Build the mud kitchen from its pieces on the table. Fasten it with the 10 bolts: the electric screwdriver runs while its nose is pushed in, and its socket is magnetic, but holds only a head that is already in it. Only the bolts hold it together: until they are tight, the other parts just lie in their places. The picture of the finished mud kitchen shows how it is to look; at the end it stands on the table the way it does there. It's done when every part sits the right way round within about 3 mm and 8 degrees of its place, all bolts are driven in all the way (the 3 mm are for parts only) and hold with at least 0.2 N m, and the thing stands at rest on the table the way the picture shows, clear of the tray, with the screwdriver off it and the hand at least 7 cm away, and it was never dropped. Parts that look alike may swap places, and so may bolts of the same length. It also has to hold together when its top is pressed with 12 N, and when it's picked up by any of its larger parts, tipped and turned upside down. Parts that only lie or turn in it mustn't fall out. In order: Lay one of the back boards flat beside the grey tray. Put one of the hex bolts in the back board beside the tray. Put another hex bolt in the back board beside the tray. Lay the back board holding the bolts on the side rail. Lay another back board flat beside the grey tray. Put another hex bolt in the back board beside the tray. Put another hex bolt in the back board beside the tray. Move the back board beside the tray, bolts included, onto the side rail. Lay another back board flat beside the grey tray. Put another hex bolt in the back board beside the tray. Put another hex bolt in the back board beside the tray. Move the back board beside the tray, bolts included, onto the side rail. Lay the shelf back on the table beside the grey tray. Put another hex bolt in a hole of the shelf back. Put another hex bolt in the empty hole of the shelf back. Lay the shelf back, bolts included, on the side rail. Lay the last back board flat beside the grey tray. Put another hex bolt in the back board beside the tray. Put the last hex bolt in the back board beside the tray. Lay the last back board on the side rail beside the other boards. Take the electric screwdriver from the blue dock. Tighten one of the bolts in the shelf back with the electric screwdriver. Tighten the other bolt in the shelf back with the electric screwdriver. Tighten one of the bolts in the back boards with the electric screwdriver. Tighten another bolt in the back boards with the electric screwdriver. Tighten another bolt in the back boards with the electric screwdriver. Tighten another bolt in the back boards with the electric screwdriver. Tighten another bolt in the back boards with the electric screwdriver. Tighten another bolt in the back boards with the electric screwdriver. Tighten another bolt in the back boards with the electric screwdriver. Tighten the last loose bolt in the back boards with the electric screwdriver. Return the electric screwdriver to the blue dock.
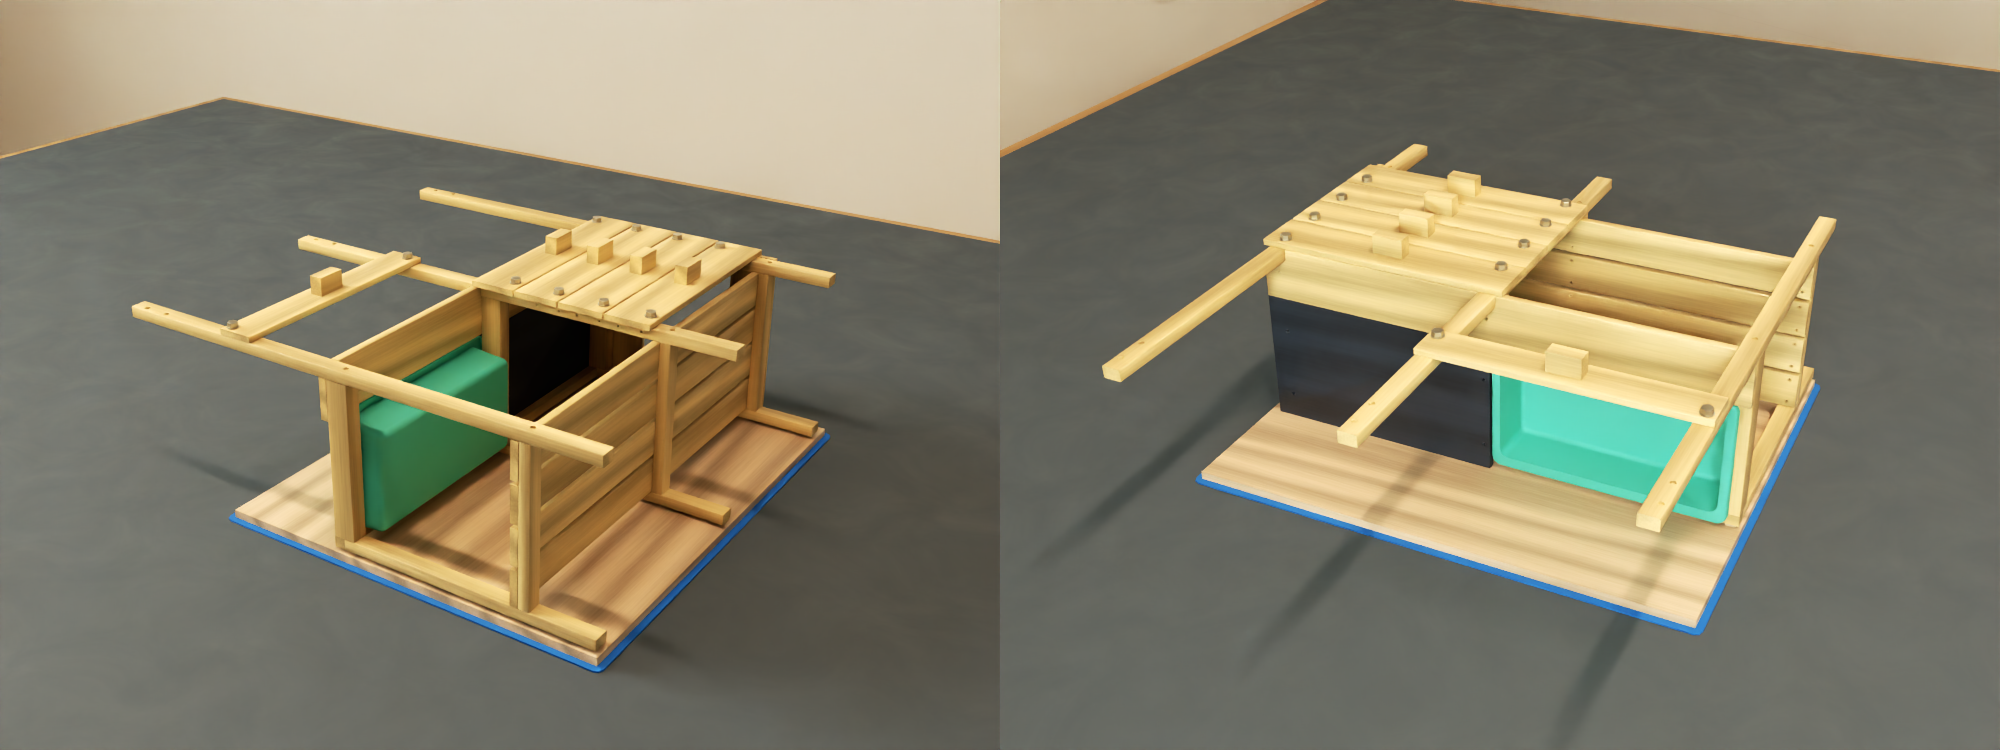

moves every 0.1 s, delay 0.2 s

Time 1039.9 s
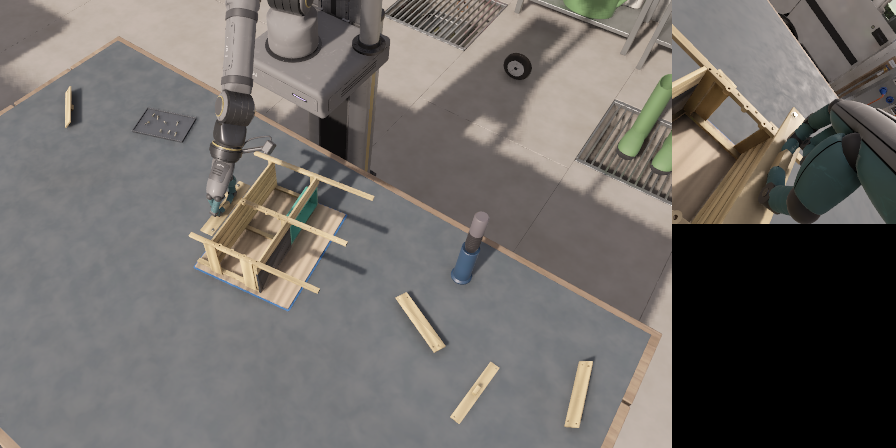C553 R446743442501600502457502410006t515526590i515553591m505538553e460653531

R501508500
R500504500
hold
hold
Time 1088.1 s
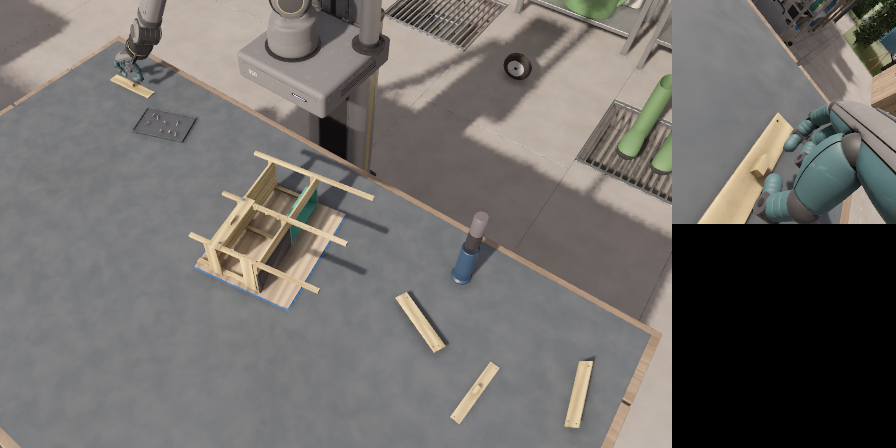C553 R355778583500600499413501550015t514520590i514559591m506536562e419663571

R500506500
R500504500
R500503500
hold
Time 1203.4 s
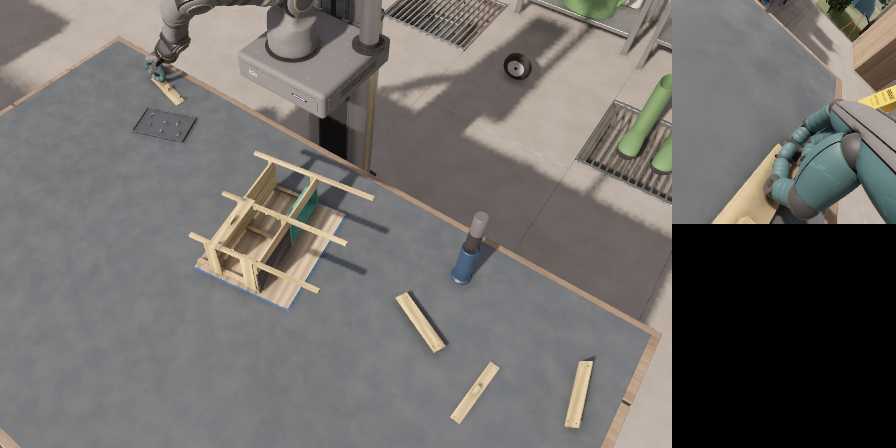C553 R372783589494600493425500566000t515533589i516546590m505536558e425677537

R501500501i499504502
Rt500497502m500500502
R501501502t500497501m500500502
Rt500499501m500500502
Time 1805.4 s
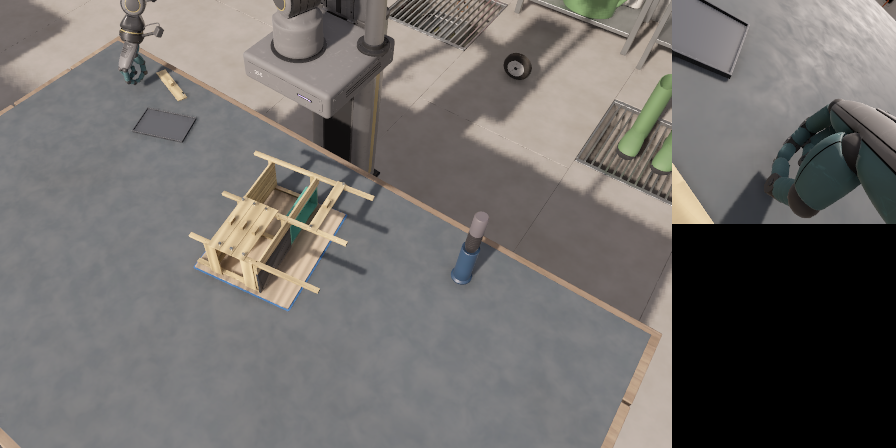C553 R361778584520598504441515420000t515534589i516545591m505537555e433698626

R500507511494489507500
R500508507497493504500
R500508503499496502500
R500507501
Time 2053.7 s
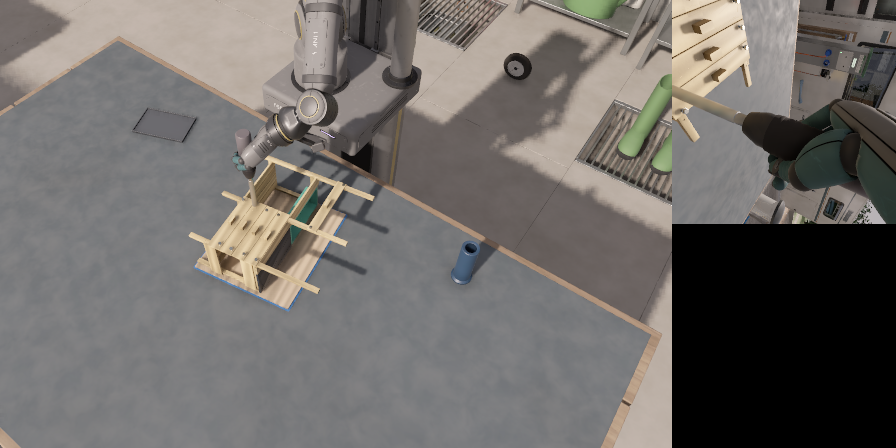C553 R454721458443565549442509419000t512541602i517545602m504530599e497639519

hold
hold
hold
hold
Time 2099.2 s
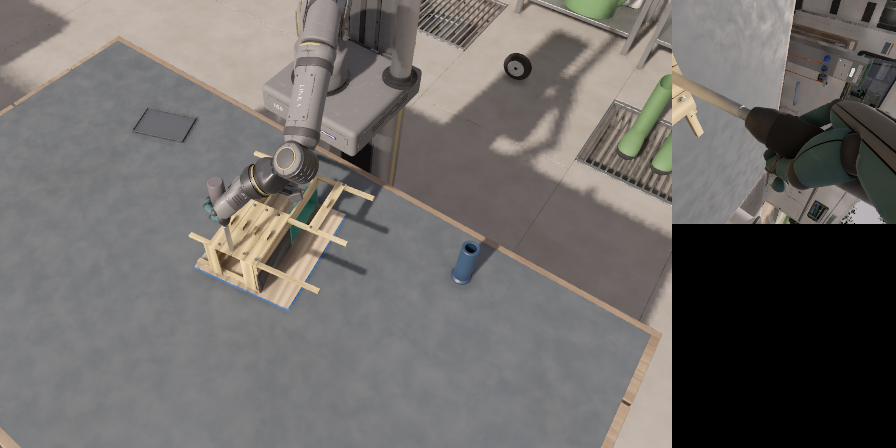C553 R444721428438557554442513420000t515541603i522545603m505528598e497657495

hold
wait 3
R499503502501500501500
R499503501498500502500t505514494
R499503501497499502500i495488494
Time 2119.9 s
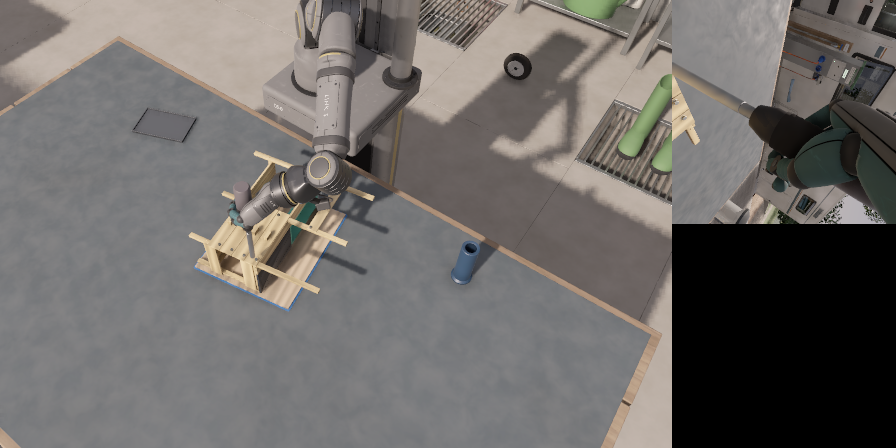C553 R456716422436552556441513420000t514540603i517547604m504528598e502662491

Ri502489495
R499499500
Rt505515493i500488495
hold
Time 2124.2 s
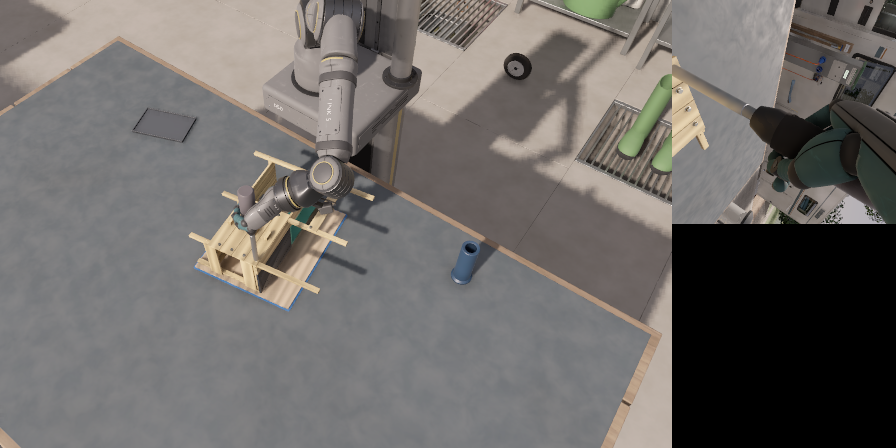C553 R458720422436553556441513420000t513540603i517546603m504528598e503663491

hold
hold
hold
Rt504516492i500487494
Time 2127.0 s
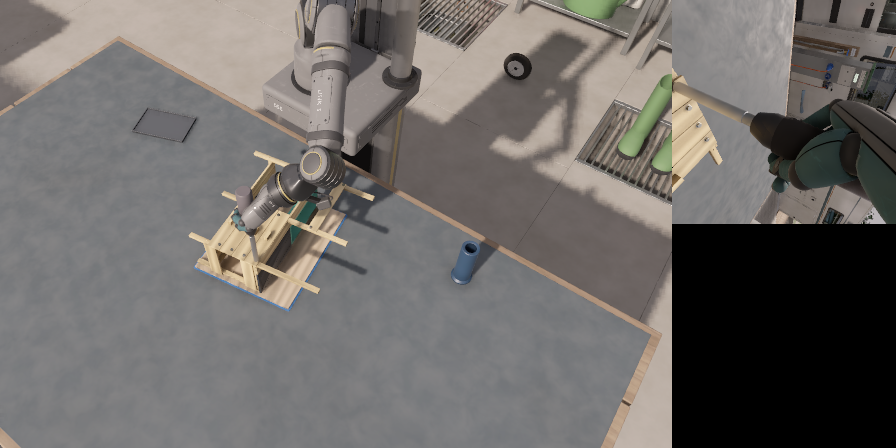C553 R458722422443565551443513419000t512541602i517545602m505527597e500659493

R502503499t510525485
hold
hold
R501503499
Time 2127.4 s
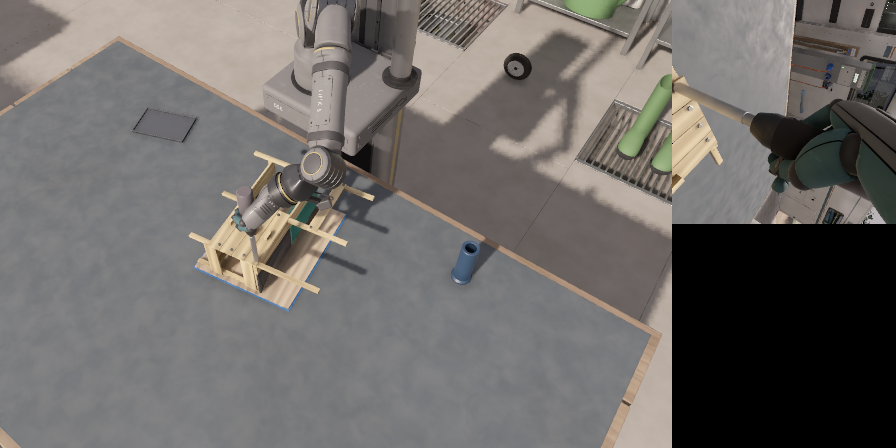C553 R458722422443565551443513419000t512541602i517545602m505527597e500659493

hold
hold
hold
hold
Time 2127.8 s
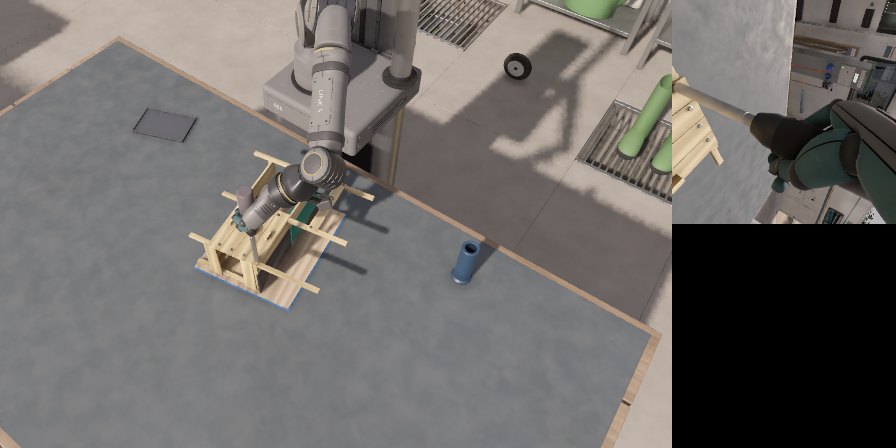C553 R458722422443565551443513419000t512541602i517545602m505527597e500659493

hold
hold
R501503499499500498500
hold
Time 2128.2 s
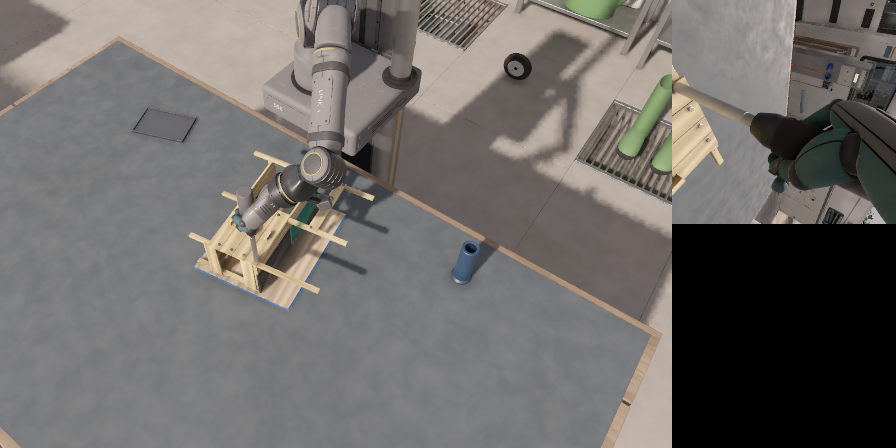C553 R458722422443565551443513419000t512541602i517545602m505527597e500659493

hold
Rt511526484
R501502499499499498500
hold
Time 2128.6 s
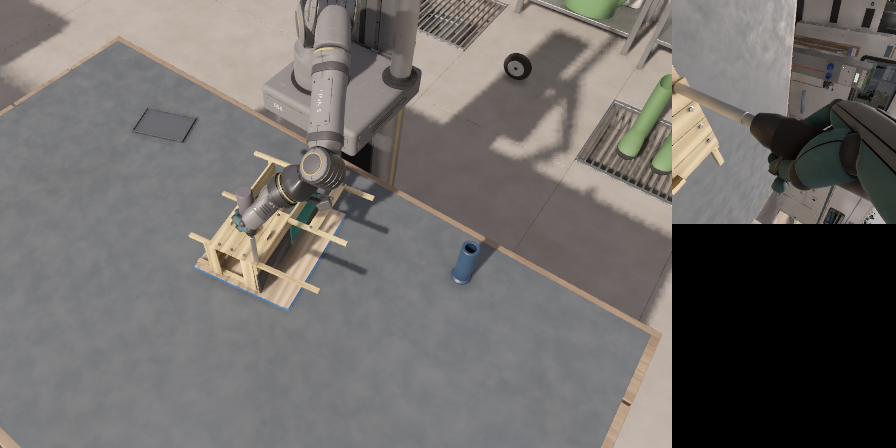C553 R458722422443565551443513419000t512541602i517545602m505527597e500659493

hold
R501503499498500498500
hold
R501503498
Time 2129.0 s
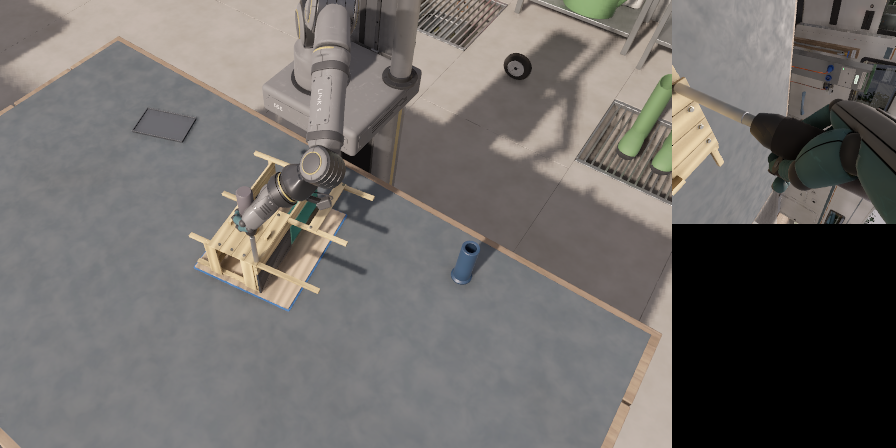C553 R458722422443565550443513419000t512541602i517545602m505527597e500659493

R502503498499500498500
Rm500498498
R502503498499500497500
hold
hold
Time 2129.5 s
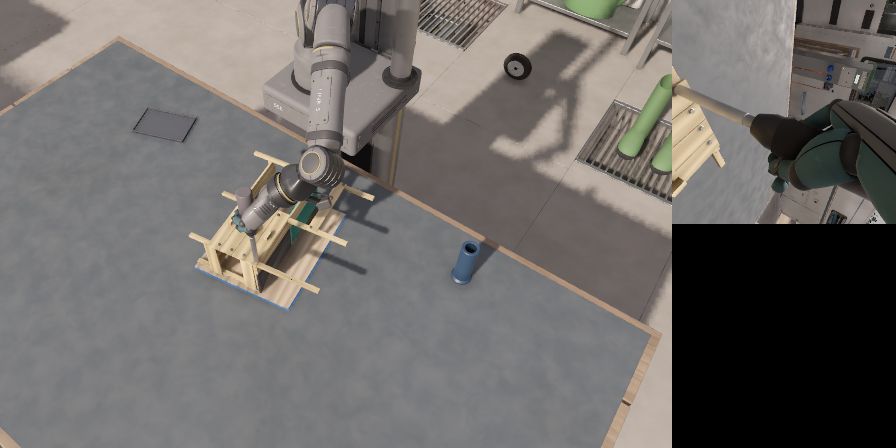C553 R458723422444566550443513419000t512541603i517545602m505527597e500659493

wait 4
Rt511525485i500482491
R502502499500500501500t511522487i500485492m500499499
R502501499502500503500t511520489i500486493m500499500
R501501499504500506500t510518491i500487494m500501501
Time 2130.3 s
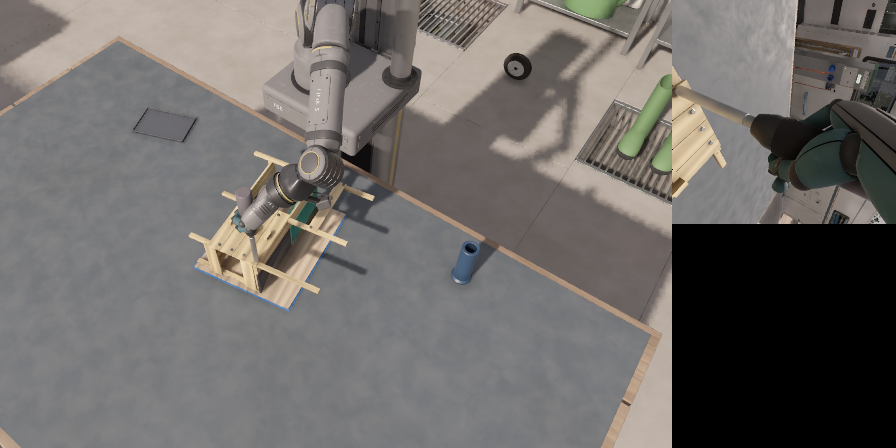C553 R458723422445567550443514419000t512541603i517545602m505527596e500659493

R500502499505500507500
R499502500506500508500t509518491i501488494m500501501
R498502500506500508500t508518491i502488495m500502501
R498501500505500506500t508517492m500502502
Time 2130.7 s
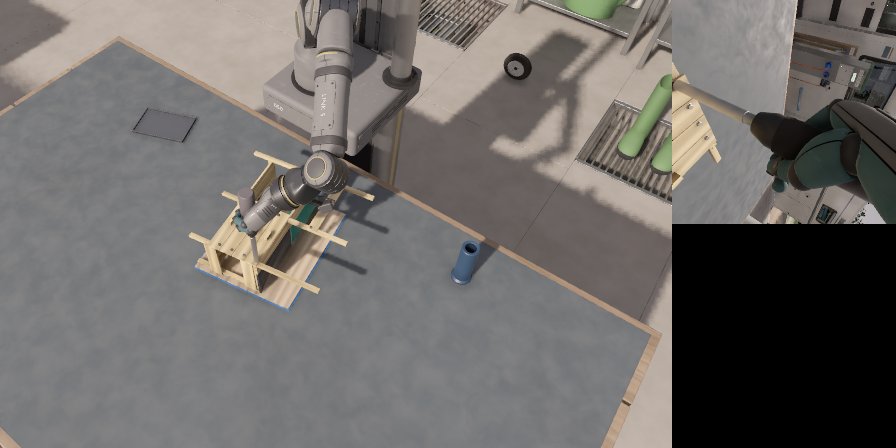C553 R458722422440561553442513420000t513540603i514546603m505527597e501661492

Ri502488495
Rm499502502
Rt507515493
R499503501m500501500
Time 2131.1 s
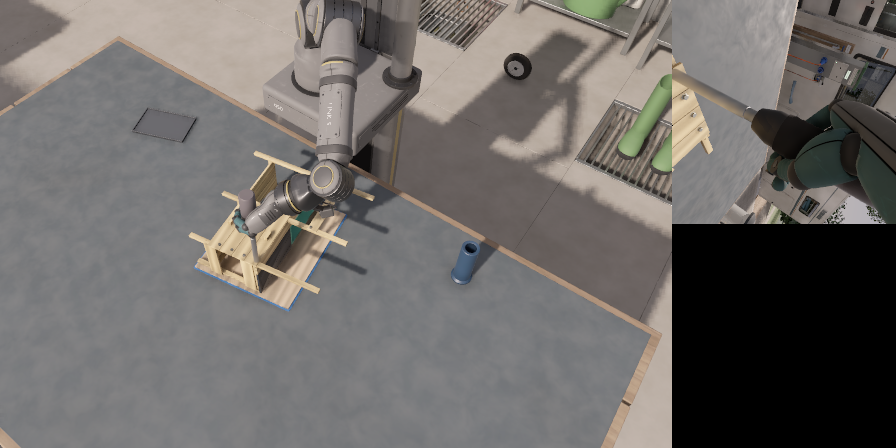C553 R458722422436553556441513420000t513540603i516547603m505528598e503664490

Rm501498498
R499495501
R499484501m500500501
R499481501m500502502
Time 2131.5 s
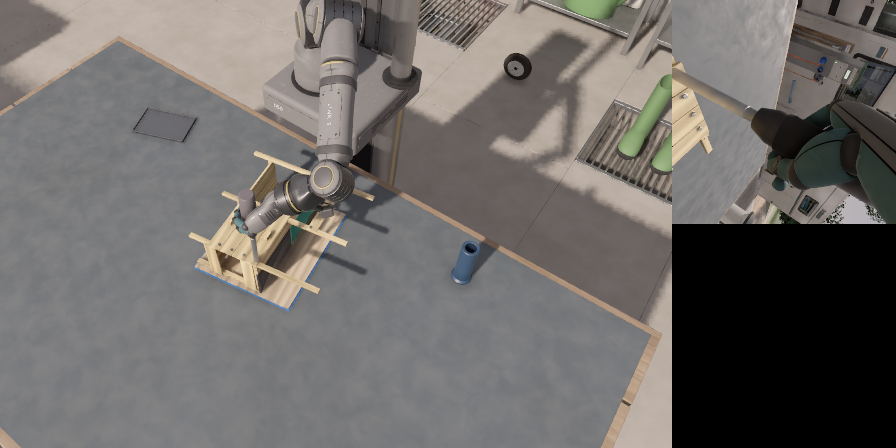C553 R458722422436553556441513420000t514540603i517547603m505529598e503664490

Rt505515493
hold
hold
Rm499501501
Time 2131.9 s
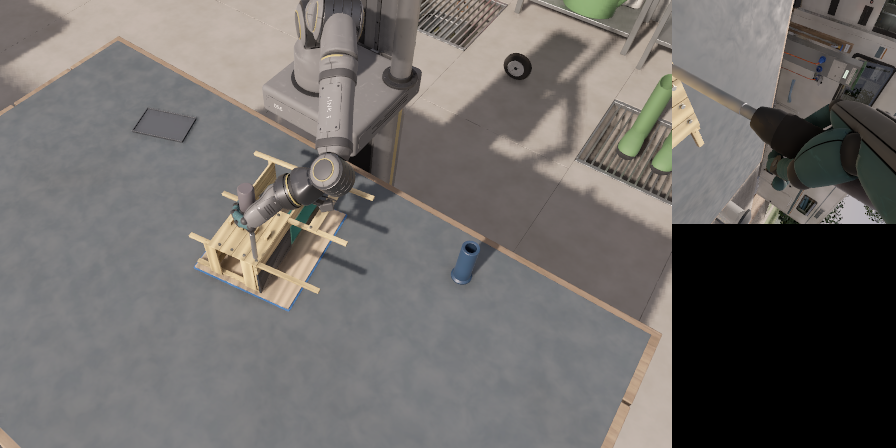C553 R458717422436552556441513420000t514540603i517547603m505529599e503662491

R499499501500500500500
Rt505514494m499500500
Rm501497497
Rm501496496
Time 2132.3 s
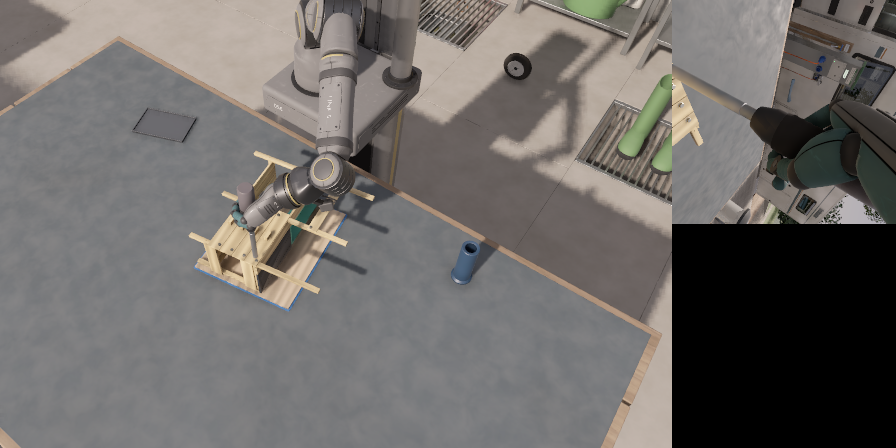C553 R458717422436552556441513420000t514540603i517547603m504530600e503662491

Rt505515493m501497497
Rm500499500
Rm500501501
hold
hold
Rm500499500
hold
hold
Rm500499499
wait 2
Rt504514493
Rm500499499
hold
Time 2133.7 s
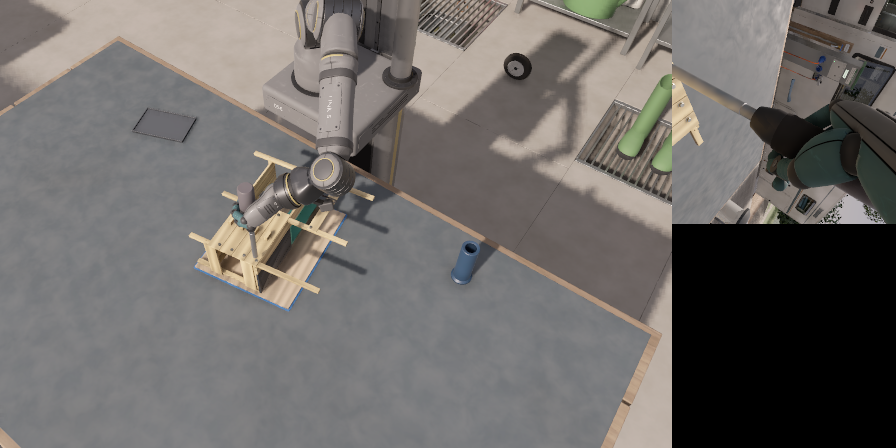C553 R458717422436552556441513420000t514540603i517547603m505529598e503662491

Rt504514494
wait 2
Ri500489495
hold
Ri499489495
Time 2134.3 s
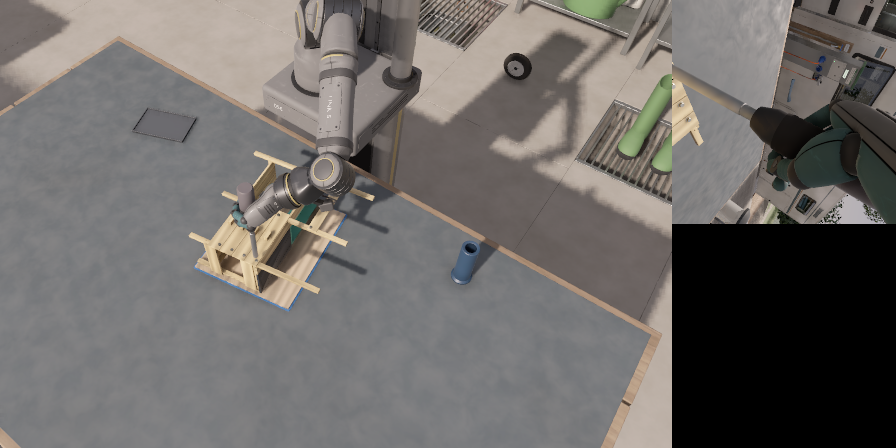C553 R458717422436552556441513420000t513540603i517546603m505529598e503662491

hold
Rm500498499
hold
hold
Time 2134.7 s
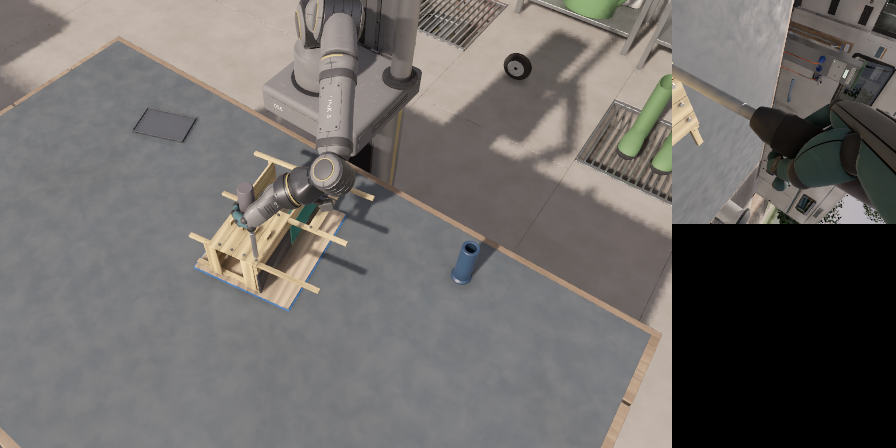C553 R458717422436552556441513420000t513540603i517546603m504529598e503662491

Rt504515493
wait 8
R499496500
R499491500500500499500
R500485499500500498500m500498498
R503480499500499498500
R512482498499497498500
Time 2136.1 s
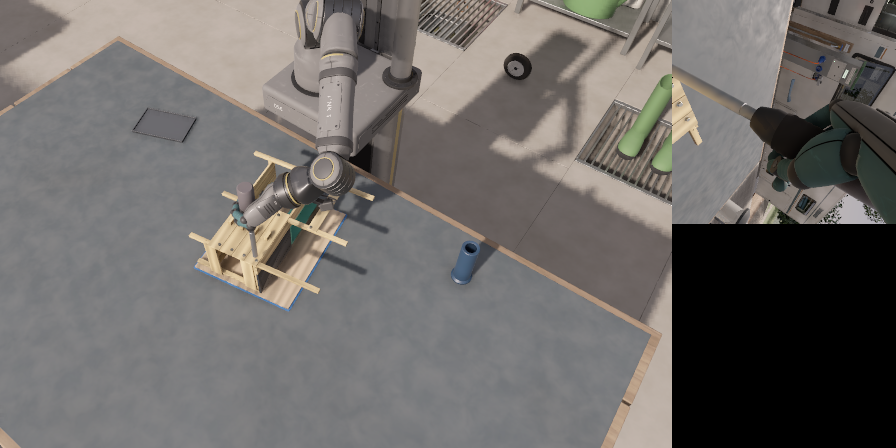C553 R458716422436552556441514420000t513540603i517546603m504528598e502662491

R523488497499495499500
R533495497500493499500
R537498496500492499500
R538499497500492500500
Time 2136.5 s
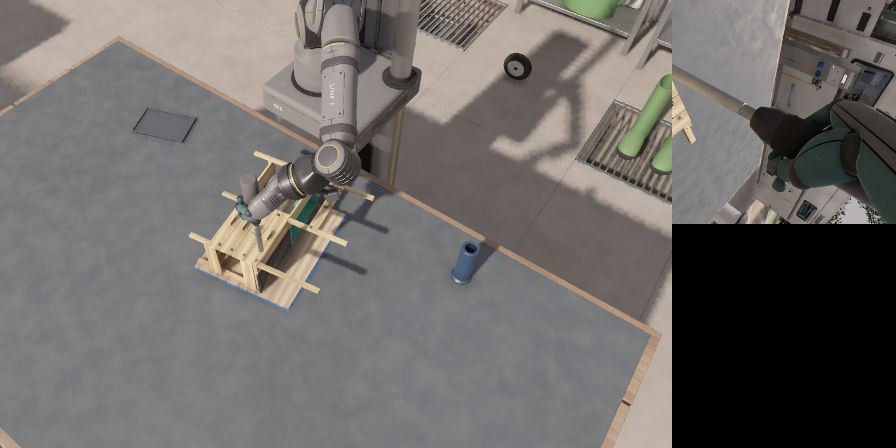C553 R461710421436553555443515419000t513540603i517546603m504528597e503660493

R537500497500492500500
R538500498500492500500
R540499498500491499500
R543499498500491499500
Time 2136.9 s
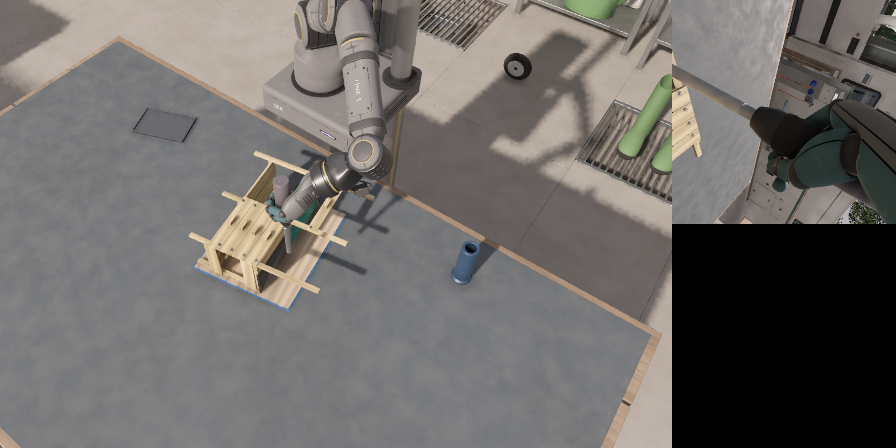C553 R476710420430553547453515413000t513540603i517546603m504528597e508659495

R545499498500490499500
R546500499500490500500t503514493
R547500500500489500500
R545501501500489500500
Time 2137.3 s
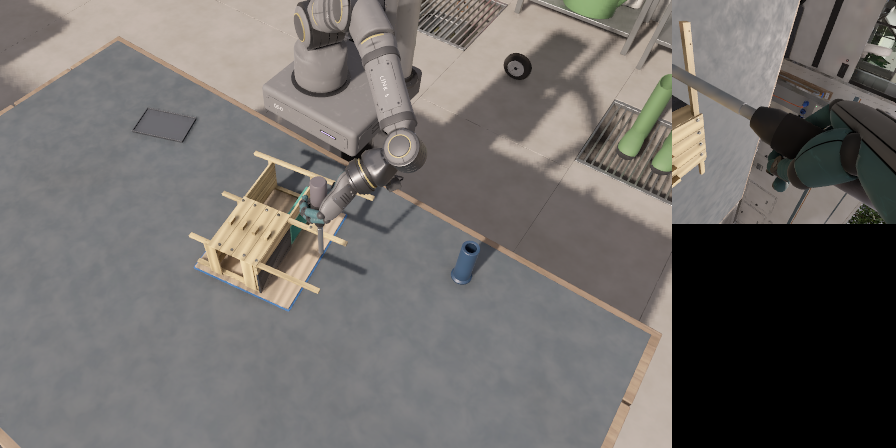C553 R489710419426553540462515409000t513540603i517546603m504528597e513659497

R543500502499489499500t504514494
R542500504499489499500
R542500506500489499500
R542501507500489500500
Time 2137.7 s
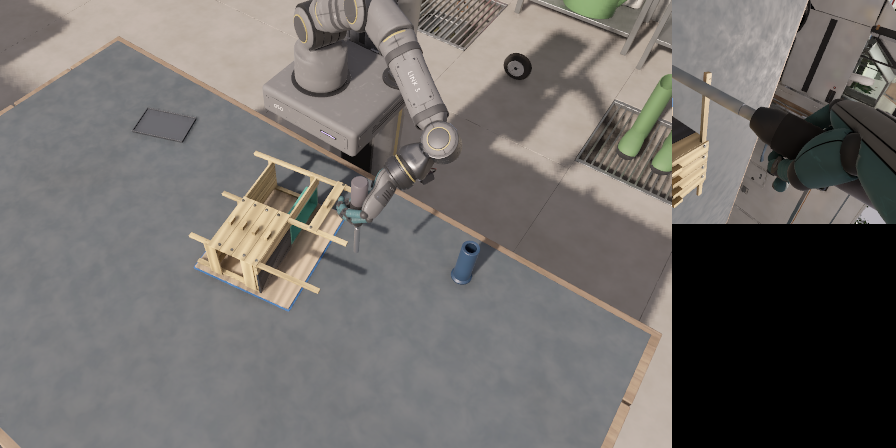C553 R508710419420553528476515404000t513540603i517546603m504528597e518659500

R542500507500489500500
R542499507500489500500
R541499506500488499500
R542499507500488499500
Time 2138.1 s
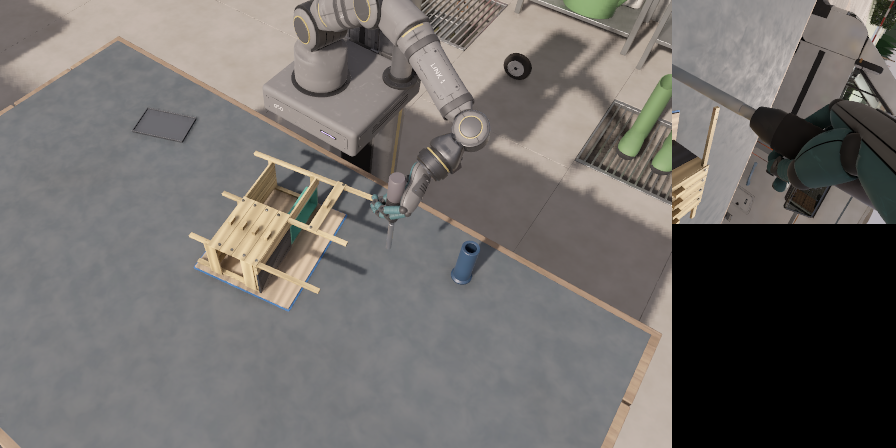C553 R524711421417553516490515402000t513540603i517546603m504528597e523659503

R543498508500488499500
R543499509500488500500
R541501509500488500500
R539503508500488499500
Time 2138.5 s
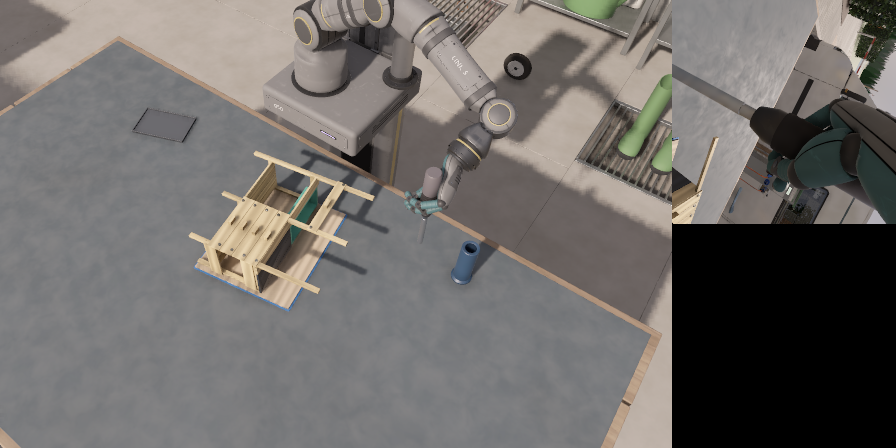C553 R540711424416553504505515401000t513540603i517546603m504528597e527660505

R540502507500488499500
R540502508500488499500
R540502510500487500500
R539502512499487499500
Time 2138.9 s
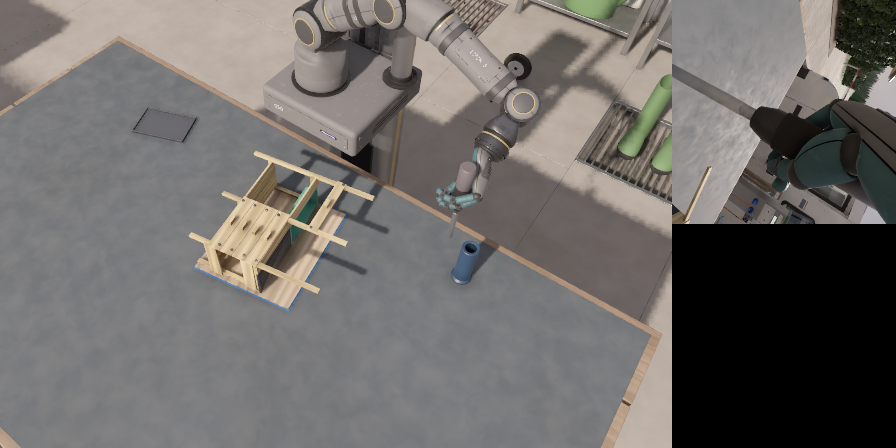C553 R555712427416554491520515403000t513540603i517546603m504528597e532663508

R538502512500487499500
R537501512500487499500m500499499
R536501513500487500500
R535501513500487500500t503514494
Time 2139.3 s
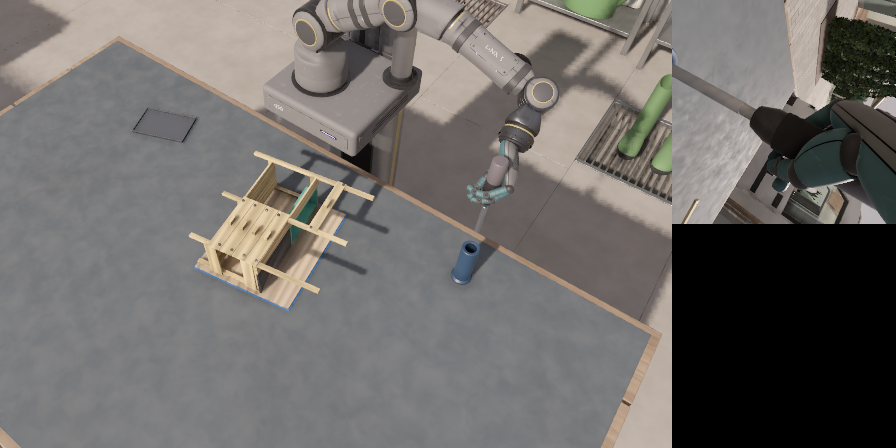C553 R570713430419554477536515408000t513540603i517546603m504528597e536665510

R535501513500487499500
R531500512500489499500
R523499510500492499500
R514500507500495499500
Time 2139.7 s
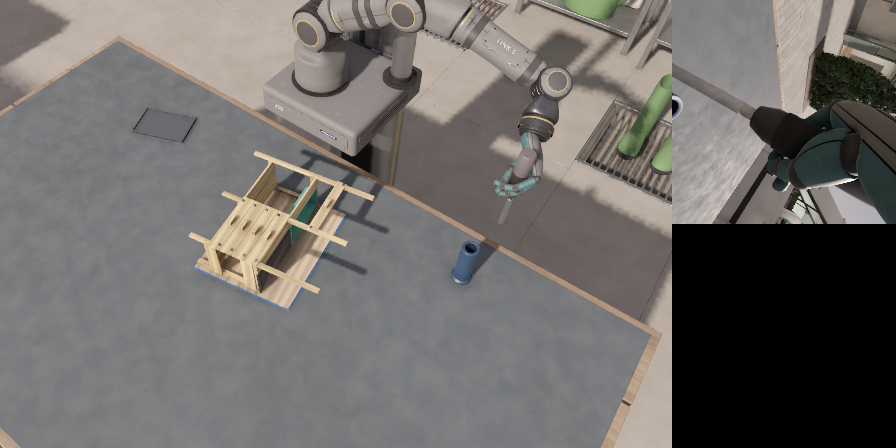C553 R582714434423553466548515414000t513540603i517546603m504528597e540667513

hold
hold
hold
R498498500500500500500
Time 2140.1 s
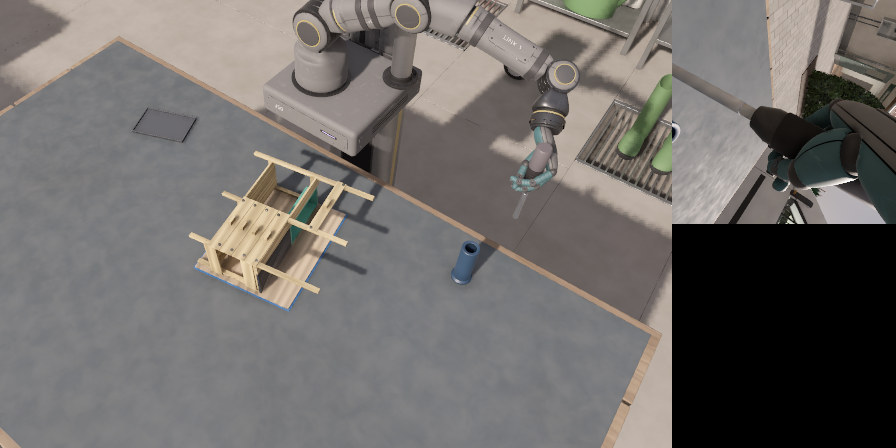C553 R591714438427554458557515419000t513540603i517546603m504528597e542668514

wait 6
Ri500490496
hold
hold
hold
hold
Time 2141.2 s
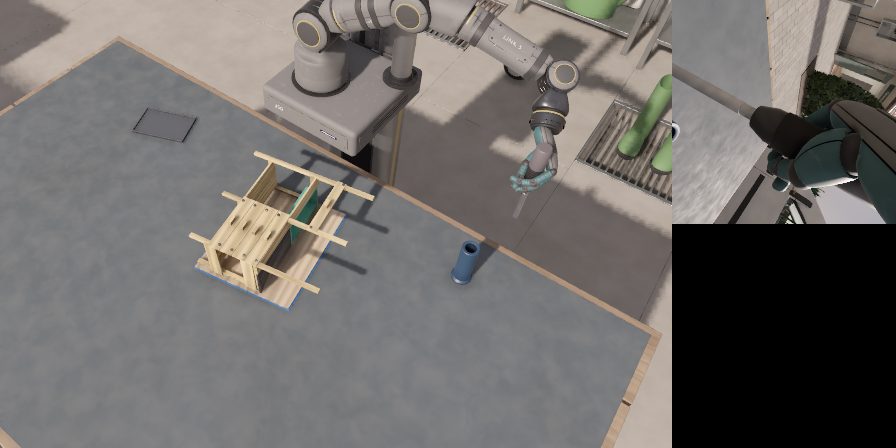C553 R591714438427553458557515419000t513540603i518546603m504528597e542668514

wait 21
Ri499489495
hold
R497499499
R493499498
R487499494
R481500490
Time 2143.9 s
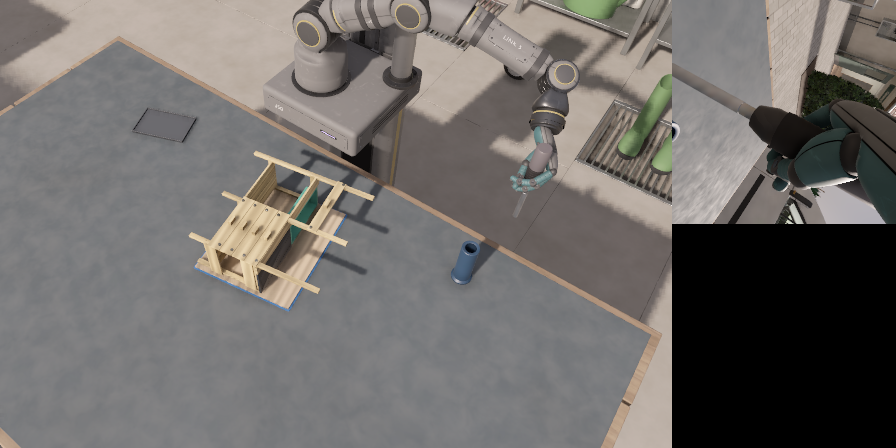C553 R591714438427553458557515419000t513540603i518546603m504528597e542668514

R476501487
R473501486499500500500
R472501486
R473501486
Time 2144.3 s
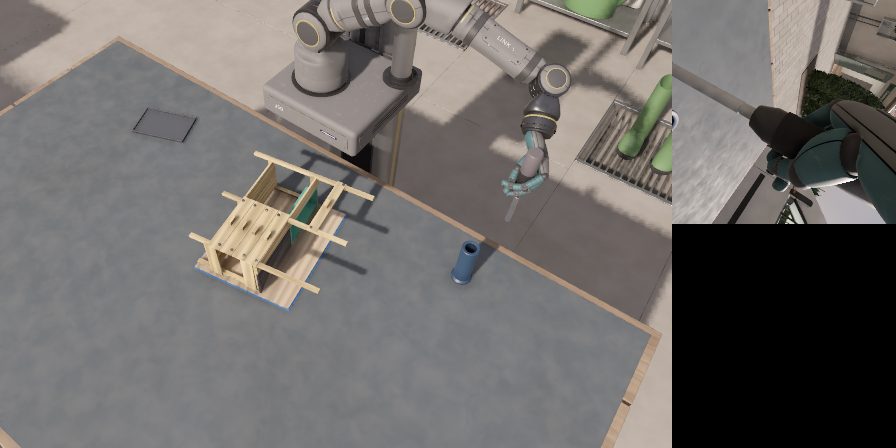C553 R586714435426553458557515419000t513540603i518546603m504528597e539665514

R473501486t504514494
R472501486
R474502487500500500500
R478504488
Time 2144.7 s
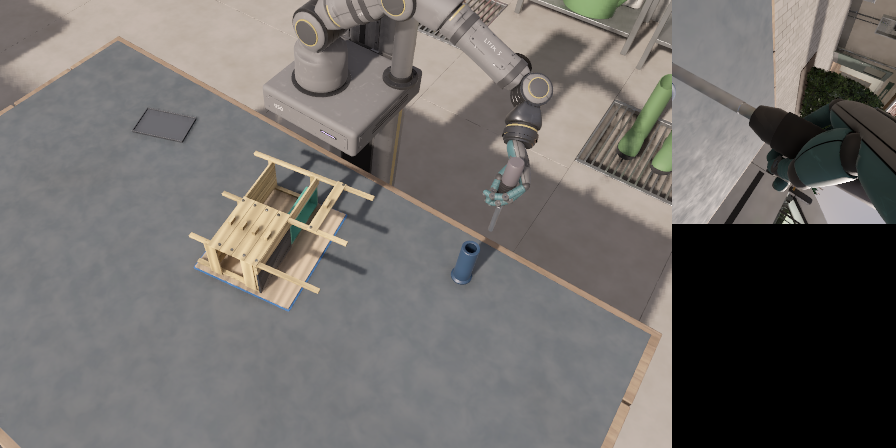C553 R576715429426553458557514419000t513540603i518546603m504528597e534660513

R485507491
R491510495
R496513498
R499515499
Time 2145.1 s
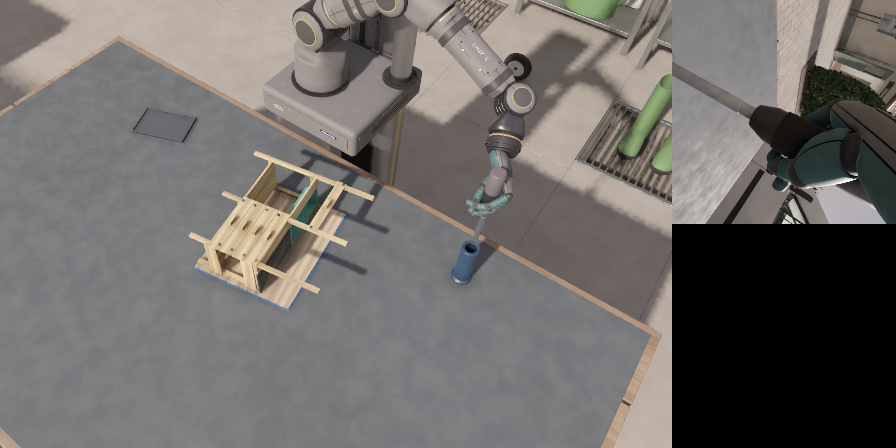C553 R568717424426552458557514419000t513540603i519546603m504528597e531658512

R500521500
R499529500
R499535500
R498539500
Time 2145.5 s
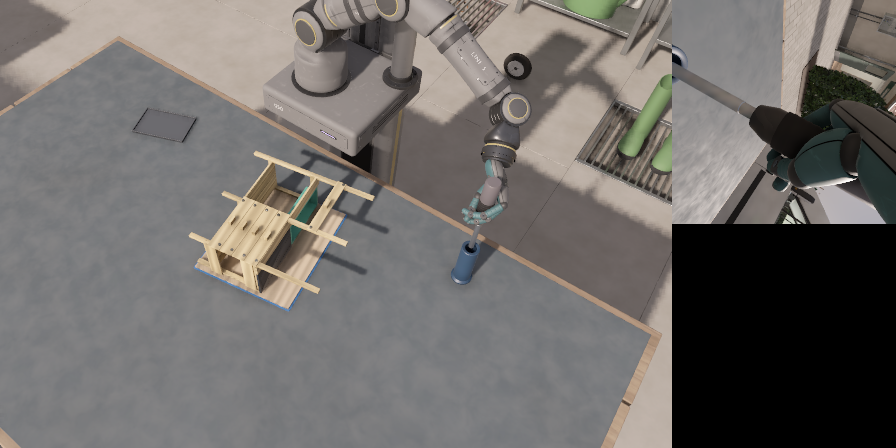C553 R567723424426552458557514419000t513540603i519546603m504528597e532660510

R498538499
R499533499
R499525500
R500516501
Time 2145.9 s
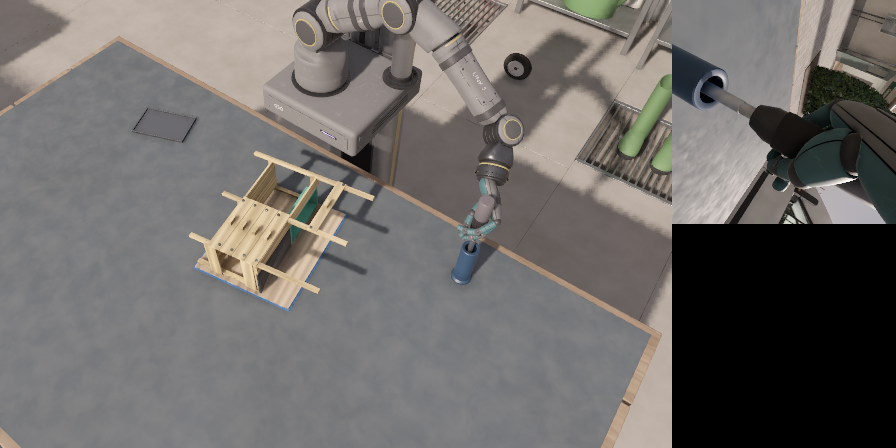C553 R567735423426552458556514419000t513540603i519546603m504528597e536667508

R499509502
hold
hold
hold
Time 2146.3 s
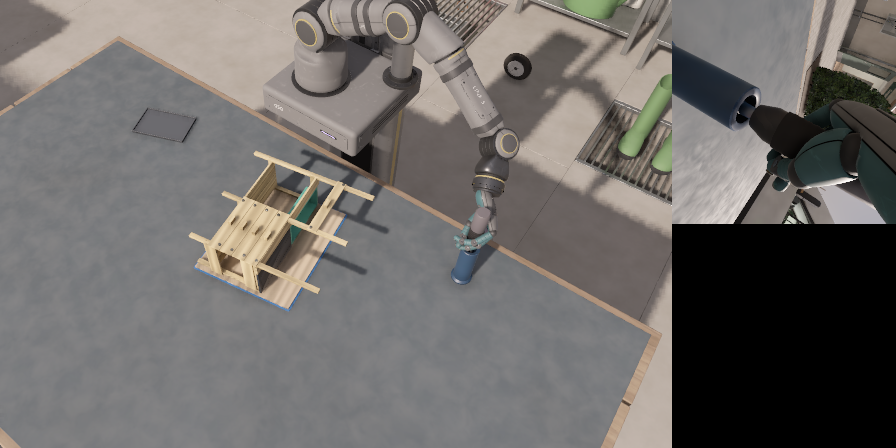C553 R567745423426552458556514419000t513540603i519546603m504528597e538671507

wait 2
R499499500
R499501500
R499503500
R499504500
R499504501
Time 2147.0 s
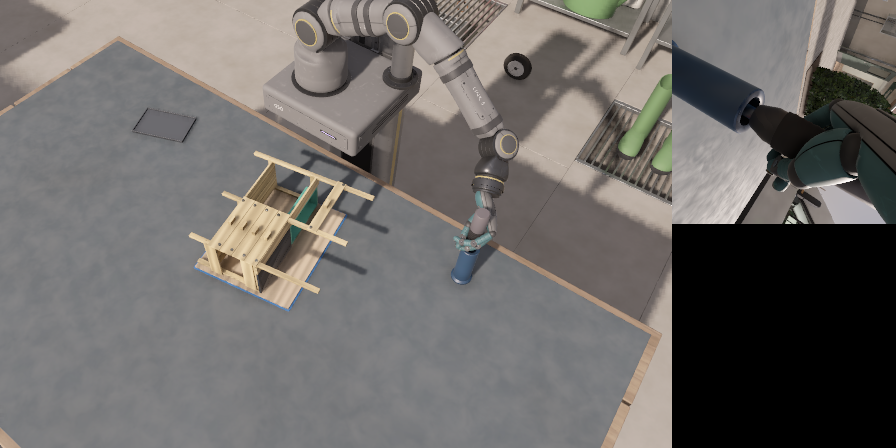C553 R567745424426552458557514419000t513540603i519546603m504528597e538671507

R499504501
R499504501
R498504500
R498504500
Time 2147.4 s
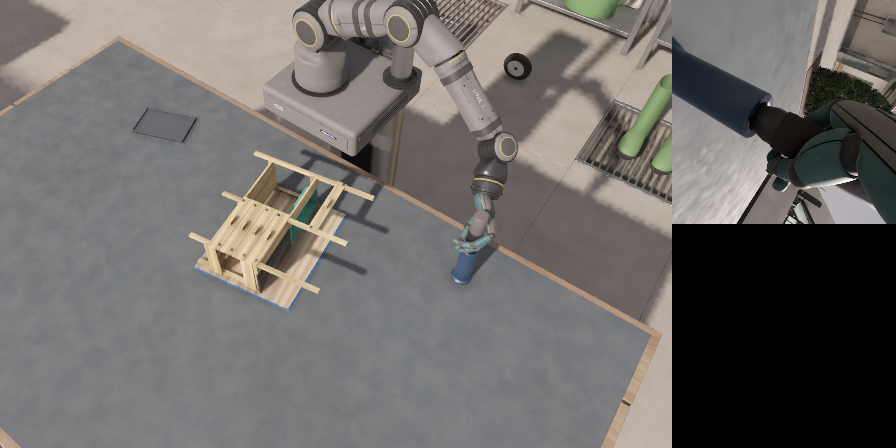C553 R567748424426552458557514419000t513540603i519546603m504528597e539672507

hold
hold
hold
hold
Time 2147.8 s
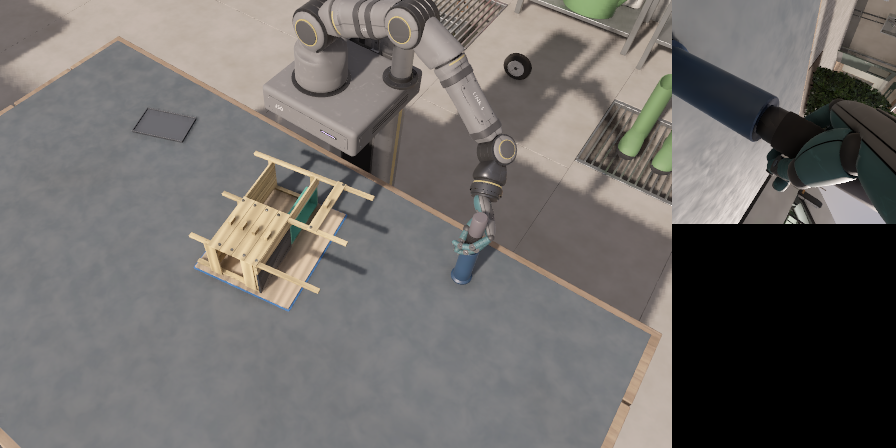C553 R567749424426553458556514419000t513540603i519546603m504528597e539673507

hold
R498500500499500500500t503511496i499492497m500499500
Rt501504499i499497499
Rt500499500i500501500m500501500
Ri500501500
Rt500498500i500501500m500502500
Rt500498500i500502500m500503501
